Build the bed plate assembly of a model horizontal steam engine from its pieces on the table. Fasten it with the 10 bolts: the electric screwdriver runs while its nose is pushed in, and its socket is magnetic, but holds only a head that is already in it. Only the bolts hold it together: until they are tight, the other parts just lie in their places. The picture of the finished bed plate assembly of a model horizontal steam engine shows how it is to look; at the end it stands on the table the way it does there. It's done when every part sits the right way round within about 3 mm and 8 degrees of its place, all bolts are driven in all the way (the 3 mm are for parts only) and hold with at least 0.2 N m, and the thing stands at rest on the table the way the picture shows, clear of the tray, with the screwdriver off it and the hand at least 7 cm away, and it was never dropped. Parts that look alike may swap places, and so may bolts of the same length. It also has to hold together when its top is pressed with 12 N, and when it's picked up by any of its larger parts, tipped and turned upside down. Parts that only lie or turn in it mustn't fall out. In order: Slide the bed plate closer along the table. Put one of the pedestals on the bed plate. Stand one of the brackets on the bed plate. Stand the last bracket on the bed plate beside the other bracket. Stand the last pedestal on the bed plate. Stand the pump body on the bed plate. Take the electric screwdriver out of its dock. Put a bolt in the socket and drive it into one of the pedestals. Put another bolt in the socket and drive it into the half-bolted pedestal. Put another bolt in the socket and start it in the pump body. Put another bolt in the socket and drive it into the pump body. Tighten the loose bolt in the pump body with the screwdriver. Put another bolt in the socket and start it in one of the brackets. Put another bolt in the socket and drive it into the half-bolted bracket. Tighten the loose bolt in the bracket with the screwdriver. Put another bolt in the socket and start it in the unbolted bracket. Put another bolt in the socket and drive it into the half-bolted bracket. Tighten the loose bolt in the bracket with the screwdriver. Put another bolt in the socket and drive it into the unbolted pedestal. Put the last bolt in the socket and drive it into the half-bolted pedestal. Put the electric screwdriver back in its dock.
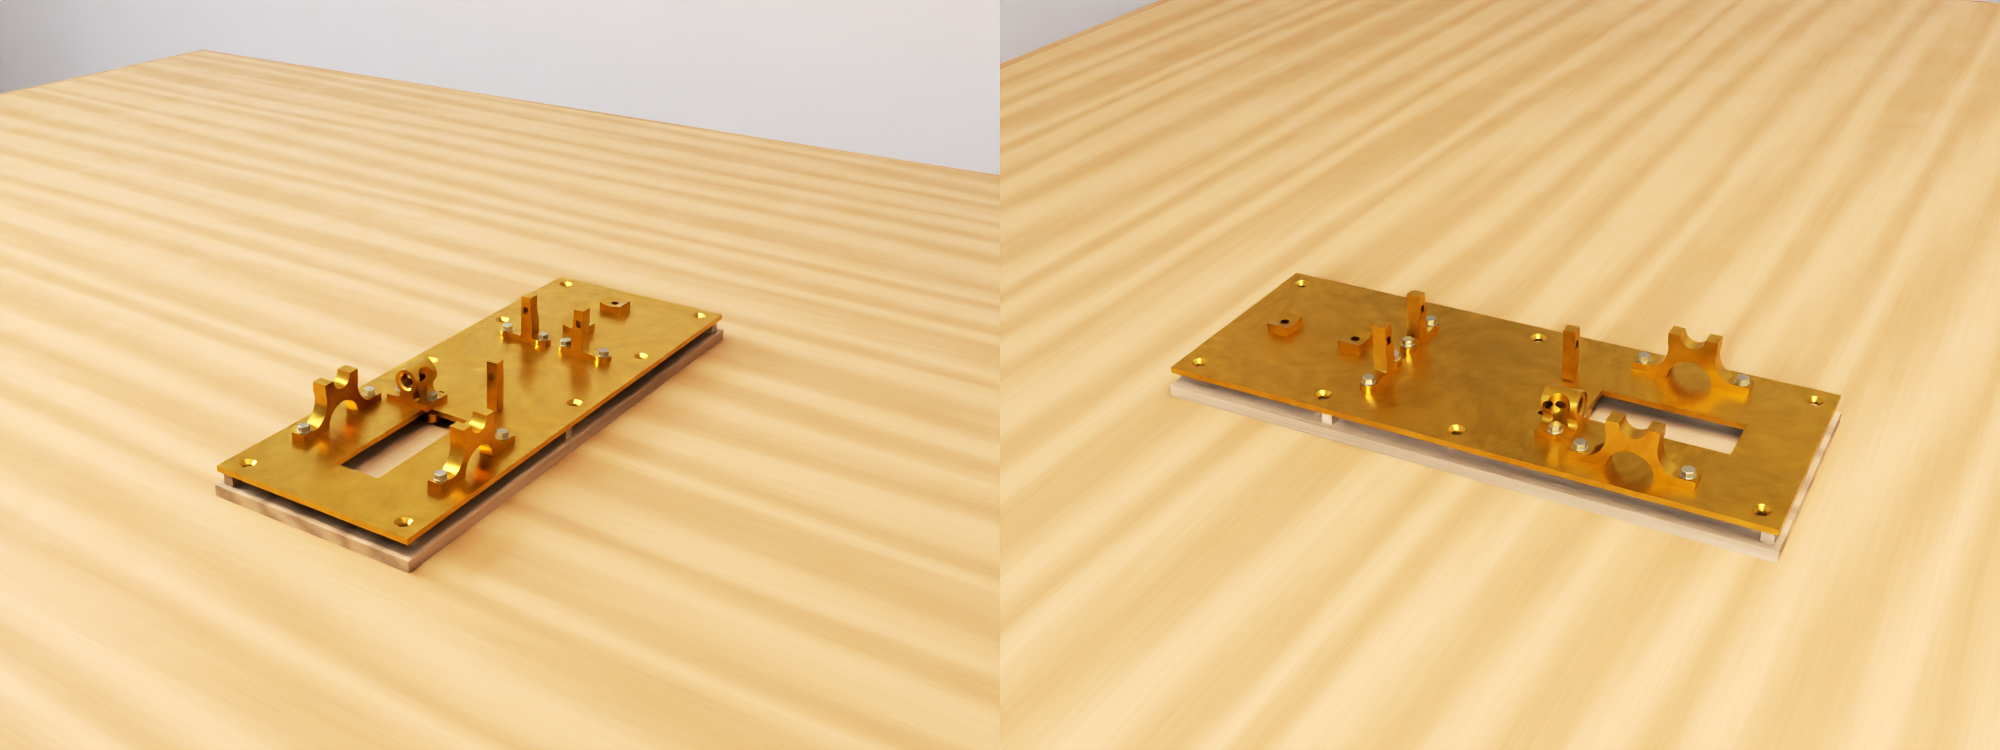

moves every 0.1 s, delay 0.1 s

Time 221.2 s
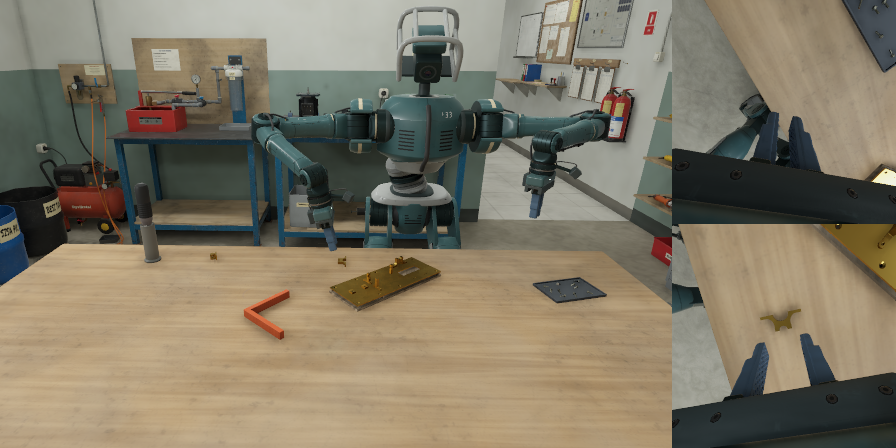C521 R498634548527596499496500400038e442558607 L645614559498600500434499425014e703555607

R501504499500500493500
R502506500500500489500
R502507501500500485500
R502508501500500483500
R502509500499500483500
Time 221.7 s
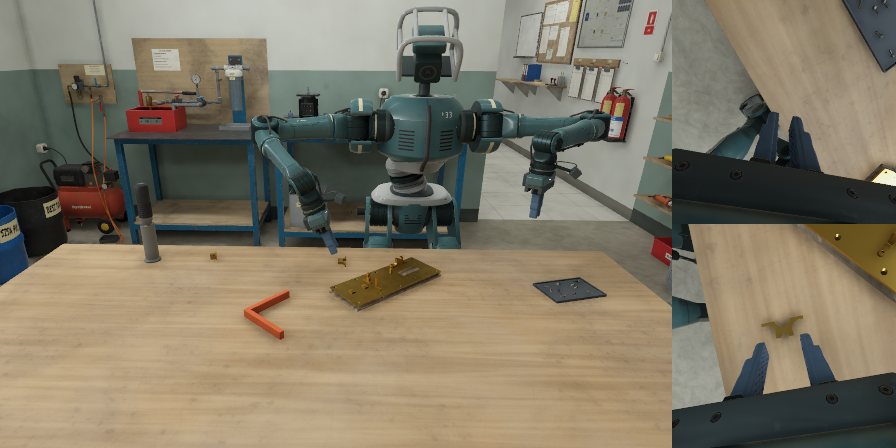C521 R499637549548588499496501400038e441561611 L645614559498600500434499425014e703555607

R503508500499500484500
R503506500499501484500
R504508500500501485500
R506510500500500489500
R508510499499500493500
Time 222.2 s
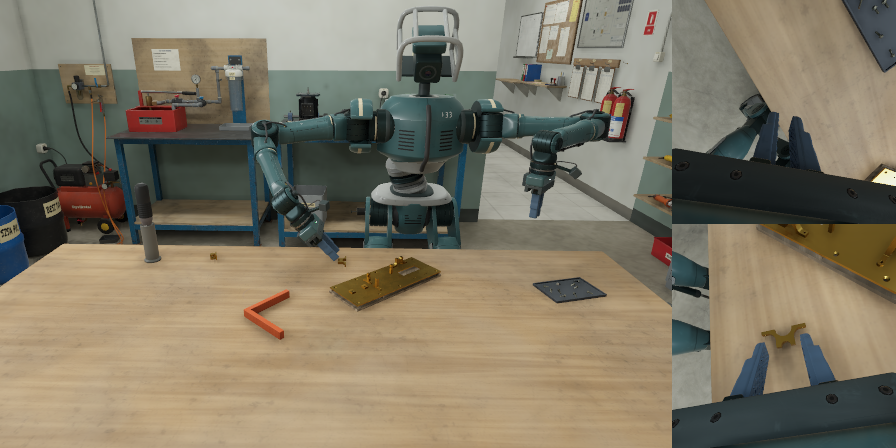C521 R502641549570571498495501400038e441566611 L645614559498600500434499425014e703555607

R508508500
R505506501500500500500
R503504501
R502502500
R501501500500500500462
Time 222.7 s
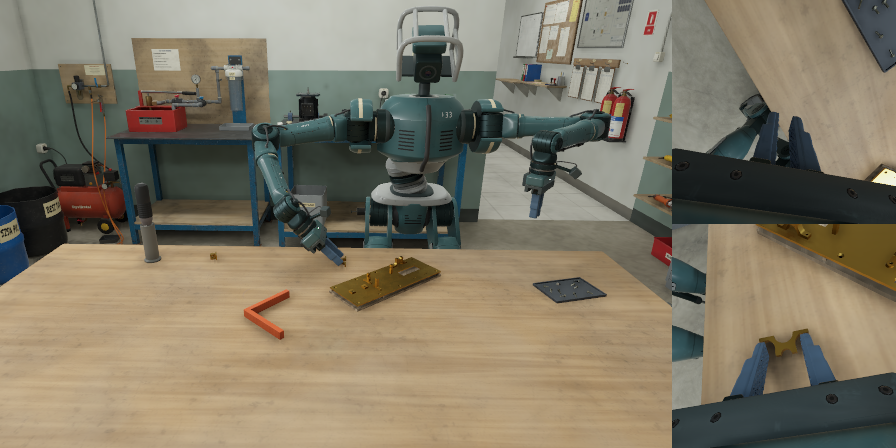C521 R504644549572570497495501400038e442567609 L645614559498600500434499425014e703555607

hold
hold
hold
hold
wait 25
R501497500
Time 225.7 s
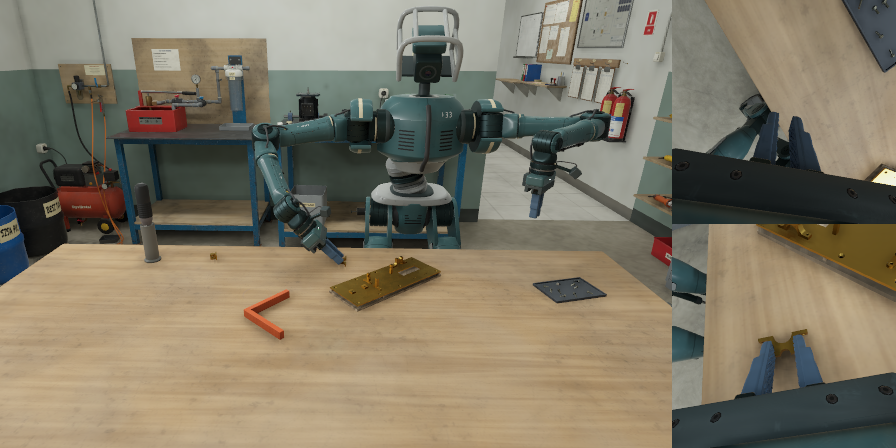C521 R504644549572570497495501400023e442567609 L645614560498600500434499425014e703555607

R501487499
R503478497500496503500e500489499
R508475496499488508500 Le500500500
R514474493498482512500e508487478
R517474491497478515500 Le500503500
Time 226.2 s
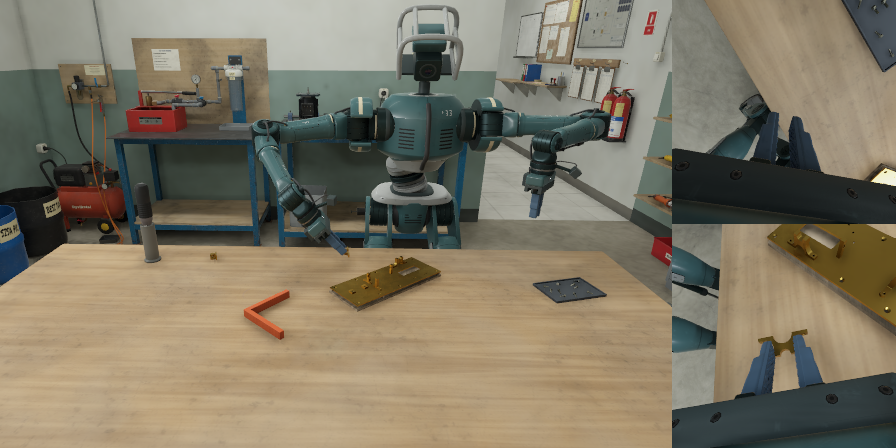C521 R507633547563577507511500401023e443563605 L645614559498600500434499425014e703554607

R519476490496476517500e518481462
R520482491495475517500 Le500504501
R521486490492474516500e524480463
R521493490491475516500
R521493488489475515500
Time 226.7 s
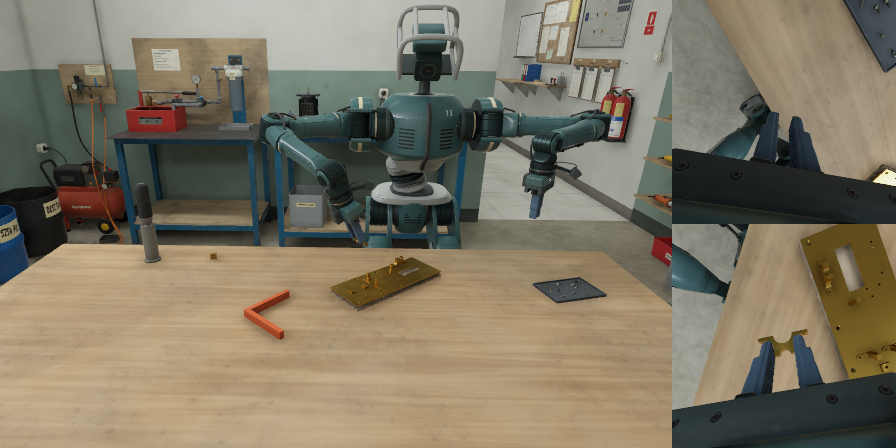C521 R517625542533593519552499415023e452556589 L645614559498600500434499425014e703555607

R520497490488474513500
R520498489487475511500
R520499489486475511500
R520499488485475510500e522488485
R520501489484475507500
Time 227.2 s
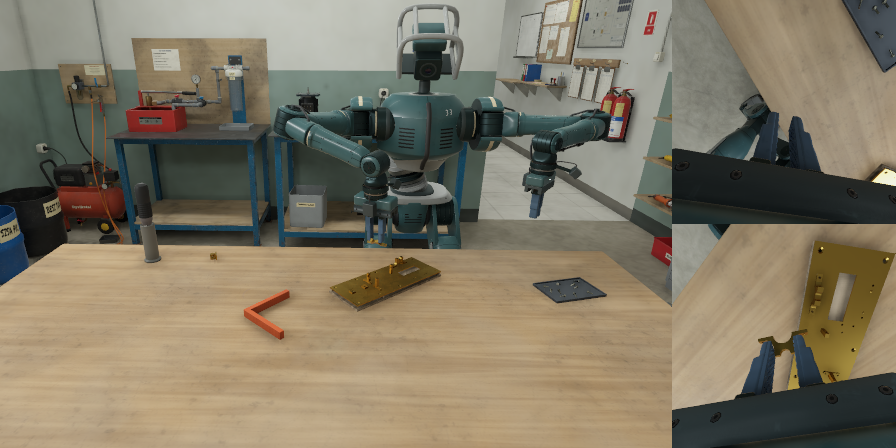C521 R528624535501600500589499454023e468547574 L645614559498600500434499425014e703556607

R521501489483475505500
R521501489483475504500
R522502489482474503500
R522503490482474501500
R521504491482475499500e501502499
